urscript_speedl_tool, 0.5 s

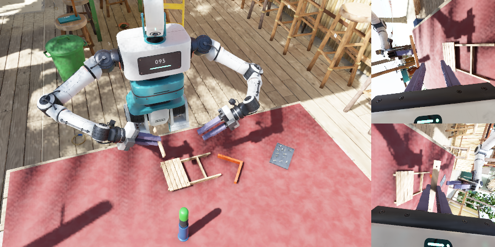R -116 974 830, 81 51 28, 49 -86 16, 17. L 93 973 871, -82 50 -26, 48 86 16, 46. Base. Camera 1186, 1 72 69, 100 -1 0

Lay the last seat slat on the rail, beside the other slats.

speedl(in_tool([-0.035, 0.116, 0.110, -0.94, -0.01, 0.01]), a=5) # right
rq_move(254) # right
speedl(in_tool([-0.059, -0.107, 0.095, 0.93, -0.01, 0.00]), a=5) # left
rq_move(157) # left
set_base([0.000, 0.000, 0.000])
